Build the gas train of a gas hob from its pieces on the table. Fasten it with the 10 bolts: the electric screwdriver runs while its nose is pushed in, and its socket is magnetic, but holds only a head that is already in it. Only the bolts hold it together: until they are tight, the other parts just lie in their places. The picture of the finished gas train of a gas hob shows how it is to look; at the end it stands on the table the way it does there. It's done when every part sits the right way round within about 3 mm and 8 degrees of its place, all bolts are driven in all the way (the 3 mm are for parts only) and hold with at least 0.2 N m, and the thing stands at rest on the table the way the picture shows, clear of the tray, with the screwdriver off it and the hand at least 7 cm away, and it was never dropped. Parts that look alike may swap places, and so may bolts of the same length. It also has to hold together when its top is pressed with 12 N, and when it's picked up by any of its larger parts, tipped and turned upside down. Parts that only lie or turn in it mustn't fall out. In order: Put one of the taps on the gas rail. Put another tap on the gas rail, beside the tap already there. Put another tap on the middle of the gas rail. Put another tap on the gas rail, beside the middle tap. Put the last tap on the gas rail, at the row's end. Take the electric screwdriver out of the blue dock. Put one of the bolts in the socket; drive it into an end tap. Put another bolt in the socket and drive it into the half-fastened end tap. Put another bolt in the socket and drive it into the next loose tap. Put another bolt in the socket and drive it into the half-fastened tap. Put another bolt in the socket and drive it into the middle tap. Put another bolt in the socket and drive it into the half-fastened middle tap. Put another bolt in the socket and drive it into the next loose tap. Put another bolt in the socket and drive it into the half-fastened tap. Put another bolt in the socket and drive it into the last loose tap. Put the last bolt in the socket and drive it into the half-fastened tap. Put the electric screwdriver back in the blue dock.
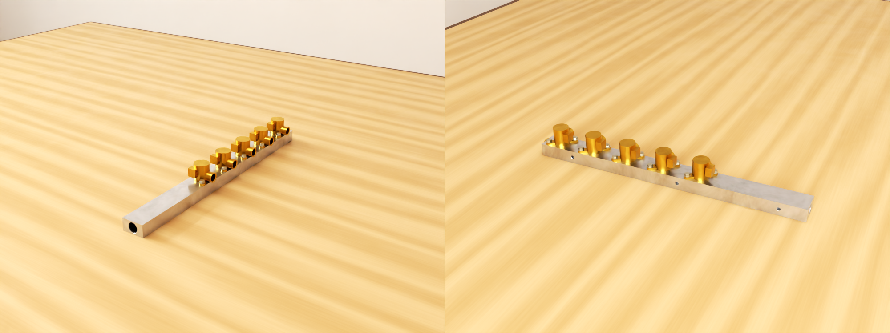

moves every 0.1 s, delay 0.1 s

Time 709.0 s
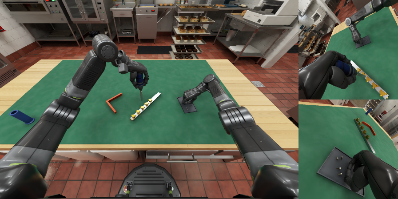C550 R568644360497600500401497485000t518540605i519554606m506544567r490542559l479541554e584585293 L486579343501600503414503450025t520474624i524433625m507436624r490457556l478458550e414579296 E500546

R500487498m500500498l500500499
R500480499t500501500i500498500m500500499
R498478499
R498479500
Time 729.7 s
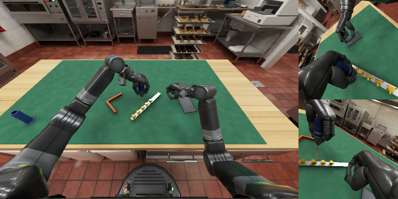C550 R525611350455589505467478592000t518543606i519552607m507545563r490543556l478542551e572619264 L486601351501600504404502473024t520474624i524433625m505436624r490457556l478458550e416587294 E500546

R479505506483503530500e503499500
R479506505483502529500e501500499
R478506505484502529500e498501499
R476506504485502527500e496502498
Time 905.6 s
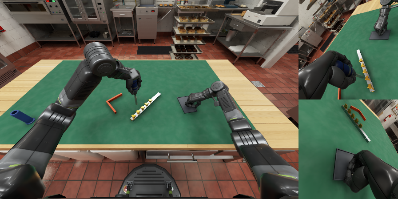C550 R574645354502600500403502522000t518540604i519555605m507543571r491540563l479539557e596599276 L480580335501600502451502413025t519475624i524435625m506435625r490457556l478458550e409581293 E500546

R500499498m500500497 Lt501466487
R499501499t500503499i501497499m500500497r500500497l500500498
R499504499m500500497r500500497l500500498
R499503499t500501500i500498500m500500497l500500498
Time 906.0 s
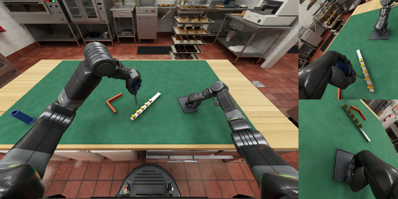C550 R574645354502600500403502522000t518541604i520554605m507543567r491540559l479540554e596599276 L479580334501600502451502413025t519475624i524435625m506435625r490457556l478458550e409581293 E500546

R500502498t499500501i499500501r499501499l500501499
Rm500501498
R500502499t500502499i500498500r499502500
Rt500504498m500501499r500502499l500501499 Lt500466487
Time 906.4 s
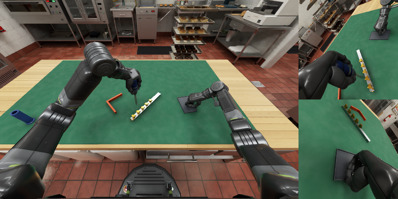C550 R574645354502600500402501522000t518540605i519554606m507544564r490541558l479541553e596599276 L479580335501600502451502413025t519475624i524435625m506435625r490457556l478458550e409581294 E500546

Ri500497499m500501499
R500501499r500501498
Rr500501499l500500499
Rm500500499r500501499
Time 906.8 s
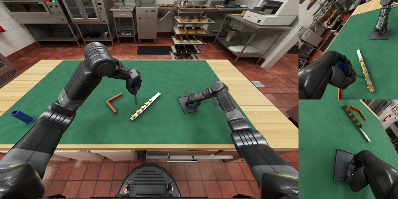C550 R574645354502600500402502522000t518540604i519554606m507545564r490542556l478542551e596599276 L480580335501600502451502413025t519475624i524435625m506435625r490457556l478458550e409581294 E500546

hold
hold
hold
Re495503501
hold
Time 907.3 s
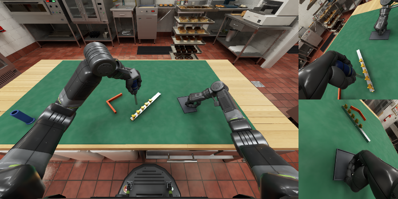C550 R574645354502600500402502522000t518541604i519554606m507545563r490543556l478541551e596599276 L480580335501600502451502413025t519475624i524435625m506435625r490457556l478458550e409581294 E500546

R500499499t500501500i500500501
R500496499m500500501r500500501l501500501
R500490500m500500502r500499501
R500484500i500498500r500499502l501500502
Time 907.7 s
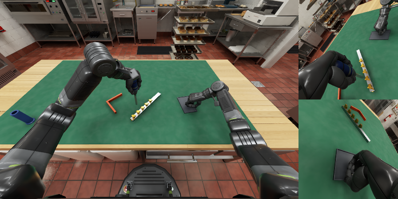C550 R574644354502600500402502522000t518540605i519554607m507545563r490543557l478541551e595599276 L480580335501600502451502413025t519475624i524435625m506435625r490457556l478458550e409581293 E500546

R499479499m500500502
R499478499i500498499
R499481499t500502499l500499501
R499486499
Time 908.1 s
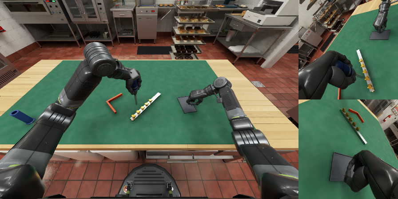C550 R574636354502600500403502522000t518540605i519553607m507545565r490542558l479541553e596598277 L479580334501600502451502413025t519475624i524435625m506435625r490457556l478458550e409581293 E500546

R499492499
hold
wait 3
Lt500466487
Rt501502500
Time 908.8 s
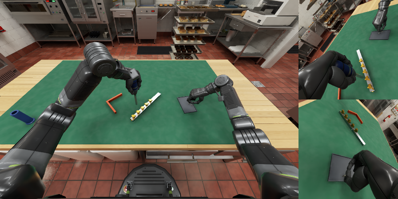C550 R574634354502600500403502522000t518540605i519554607m507545565r490542558l478540554e597597277 L479580334501600502451502413025t519475624i524435625m506435625r490457556l478458550e409581293 E500546

hold
R498498499501500500500
R496496498502501499500
R492493497505501498500t500502499
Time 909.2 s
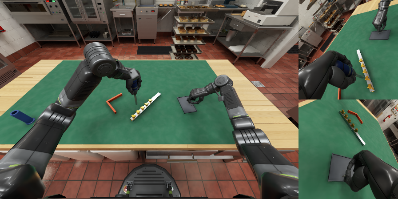C550 R574634354502600501403502522000t518541606i519554607m507545565r490542558l478540554e597597277 L479580334501600502451502413025t519475624i524435625m506435625r490457556l478458550e409581293 E500546

R487490495507502496500
R483487494509503495500
R479484493511503494500
R475481493514503493500 L500497501
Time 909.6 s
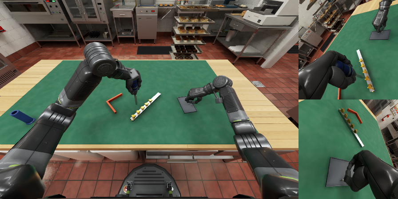C550 R569631353507599509403504525000t518541606i519554607m507545565r490542558l478540554e598600273 L479580334501600502451502413025t519475624i524435625m506435625r490457556l478458550e409581293 E500546

R469478492517504492500 L503496504500501500500
R465477491519505491500i501497499 L506493509500502500500
R462476491520505491500 L510490515500503500500
R461476493521505490500 L515486521500504500500
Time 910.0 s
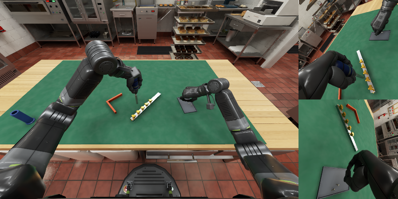C550 R559622351519594530406509532000t518541606i519554607m507545565r490542558l478540554e599604267 L481579337501600501450502413025t519475624i524435625m506435625r490457556l478458550e411580295 E500546

R460478495521506490500 L518484527500505500500
R459480498521506490500 L520484530501505500500
R458483501521505490500 L520483532501506500500t499466487
R459485504521505489500 L520482531501506500500
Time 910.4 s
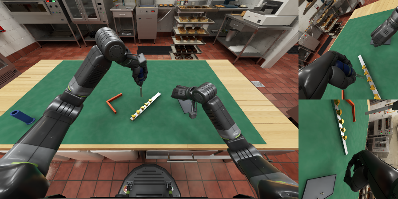C550 R541612351535575556410510543000t518541606i520553607m507545565r490542558l478540554e590610267 L489573349501600501444501417025t519475624i524435625m506435625r490457556l478458550e421572302 E500546

R459488506521506489500 L521480531500506499500
R459491509522506489500 L521480531500505499500t500466487e521469512
R460494511522506490500 L520481530501505499500i498513496
R461496513521505490500 L519482529501505500500
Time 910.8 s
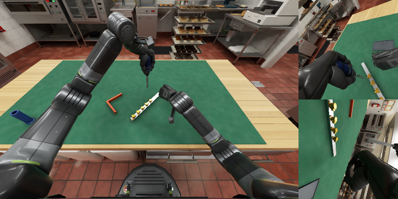C550 R526607354550550571416509553000t518541606i520553607m507545565r490542558l478540554e576615269 L497566362501600500437501422025t518475624i524436625m506435625r490457556l478458550e430561306 E500546

R461496515521505489500 L521482528501506500500
R466496516520505490500 L521484523501505500500
R471497515518504491500m500499501 L520488515501504499500
R477497514515503493500 L519492504
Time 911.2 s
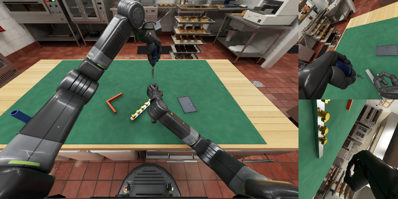C550 R511605361560522577421503561000t518541606i520553607m507545566r490542558l478540554e562617271 L505560373501600500432501427025t518475624i524436625m506435625r490457556l478458550e443551308 E500546

R482497512512502494500 L518496492501501500500
R486497510509502495500 L518498483501501500500
R491497509507502497500 L515501480
R496497507504501498500 L512501482e499505500
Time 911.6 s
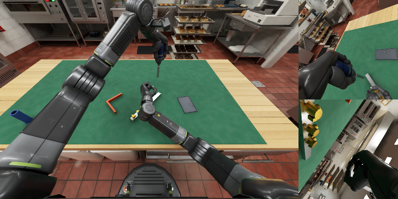C550 R504603366564505576423500564000t518541606i520553607m507544566r490542558l478540554e555616273 L513560369502600500430501428025t518475624i524436625m506435625r490457556l478458550e446552308 E500546

R500498505502500499500 L509501487
R502498503 L505499492t501466487
L502499496
hold
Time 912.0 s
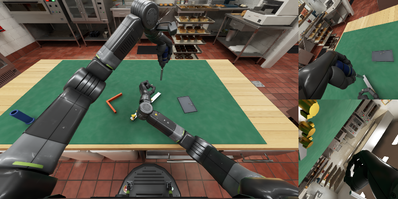C550 R504602368565502576424499565000t518541606i520553607m507544566r490542558l478540554e555615274 L516560365502600501430502428025t518475624i524436625m506435625r490457556l478458550e445553308 E500546

L500498499
hold
hold
hold
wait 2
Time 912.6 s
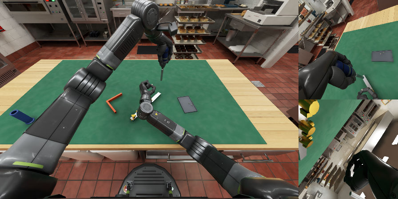C550 R504602368565503576424499565000t518541606i520553607m507544566r490542558l478540554e555615274 L516561365502600500430502428025t519475624i524436625m506435625r490457556l478458550e445553308 E500546

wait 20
L498498498500498500500
L496499498500496500500m499518491
L492499499500492500500
L489500500500488500500
L486500501500484500500m501517492
